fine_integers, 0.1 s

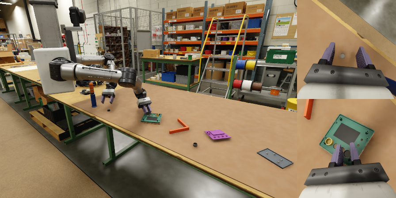R 549 -256 45, 10 -76 -64, -99 -13 0, 22. L 291 -25 84, -39 -66 -64, -86 51 0, 60. Base. Camera 170 -1258 537, 34 88 -35, 93 -37 -2
54853,-25646,4543,18281,-16068,8543,2165,29083,-2534,8405,11466,-20264,5350,5952,0,0,0

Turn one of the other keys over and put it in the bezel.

54857,-25652,4464,18280,-16067,8544,1486,29087,-2537,8408,11466,-20263,5352,5952,-6,5,4
